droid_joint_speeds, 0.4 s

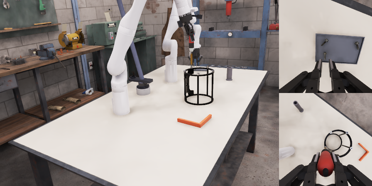R joints 20 23 -61 77 30 79 137, 335 77 385, 22 16 -96, 60 -80 0, 31. L joints -87 31 -9 122 9 28 -36, 122 684 62, 0 0 -100, 95 30 0, 18. Camera 917 -1345 588, -54 77 -34, 83 55 -8

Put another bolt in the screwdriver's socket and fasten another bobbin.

[-0.01, 0.00, 0.00, 0.03, 0.00, -0.03, -0.01, 0.98, 0.00, 0.00, 0.00, 0.00, 0.00, 0.00, 0.00, 0.79]
